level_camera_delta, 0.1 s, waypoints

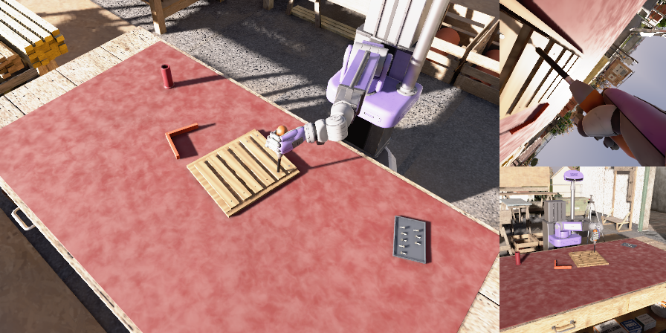R 47 926 886, -82 11 57, -53 23 -81, 0, tips 36 65 102, 19 31 73, 6 29 74, -8 26 69, -20 27 69. Base. Camera 1092, 0 77 63, 100 0 0

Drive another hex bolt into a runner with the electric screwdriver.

R500504500500500499500t498505497i502499487m500500498r499503483l504500483 B500501500
